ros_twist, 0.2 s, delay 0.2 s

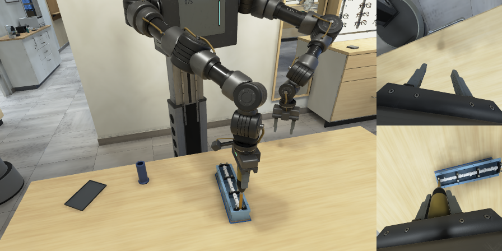R 648 -141 188, 0 -1 -100, -95 31 0, 35. L 401 268 115, 0 0 -100, 73 68 0, 60. Base. Camera 1123 -507 744, -80 32 -51, 41 91 -7

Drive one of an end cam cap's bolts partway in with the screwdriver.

right_twist: {linear: {x: 0.000, y: -0.009, z: 0.035}, angular: {x: 0.00, y: 0.00, z: 0.00}}
right_gripper: {position: 0.025}
left_twist: {linear: {x: 0.000, y: 0.000, z: 0.000}, angular: {x: 0.00, y: 0.00, z: 0.00}}
left_gripper: {position: 0.060}
cmd_vel: {linear: {x: 0.000, y: 0.000}, angular: {z: 0.00}}
